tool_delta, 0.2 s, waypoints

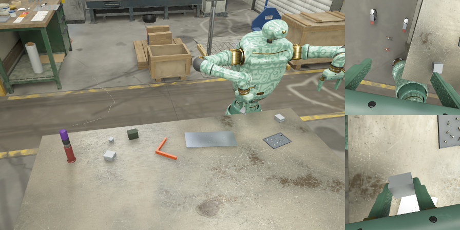R 459 941 1339, 17 98 -8, 51 -16 -85, 38. L 957 811 1388, 0 100 0, -98 0 -20, 110. Base. Camera 1090, 1 59 80, 100 -1 0

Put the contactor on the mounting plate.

R486497500502494518487 L500500500
